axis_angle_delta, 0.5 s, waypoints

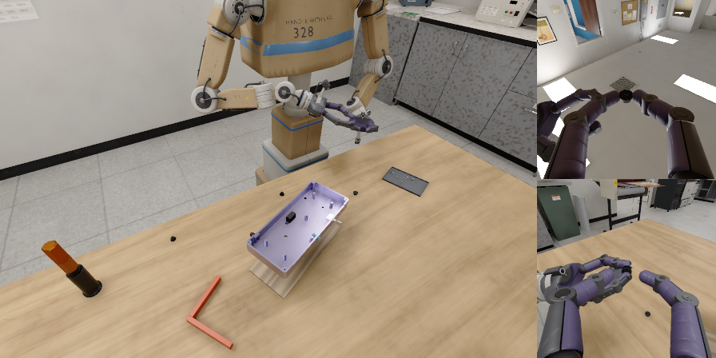R 354 -34 260, 67 68 -31, 71 -70 0, 30, tips 0 -23 146, 0 23 146. L 383 5 225, 67 -67 32, 71 71 -1, 14, tips 0 15 147, 0 -15 148. Base. Camera 911 -651 717, -65 35 -68, 49 87 -2

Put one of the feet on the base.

right position: 2.9 2.8 -2.5; gripper: 3.0; thumb: 0.0 -0.1 0.0; index: 0.0 0.0 0.0
left position: -0.1 0.0 0.0; rotation: -0.38 0.87 -0.32 0.3; gripper: 0.1; thumb: 0.0 -0.4 -0.2; index: 0.0 0.6 -0.2
base: 0.0 0.0 0.0
